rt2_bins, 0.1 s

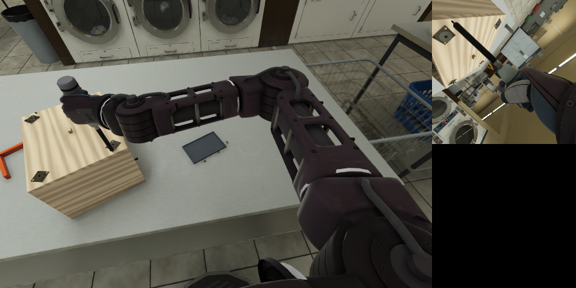R 573 66 354, 100 -2 -9, 0 99 -14, 0, tips 29 53 86, 16 30 59, 5 29 59, -8 26 55, -18 25 53. Base. Head -26 51. Camera 120 -34 643, 56 -27 -78, -44 -90 0

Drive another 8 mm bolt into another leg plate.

0 133 125 127 129 127 128 255 128 128 128 128 128 128 128 128 128 128 128 128 128 128 128 128 128 128 128 128
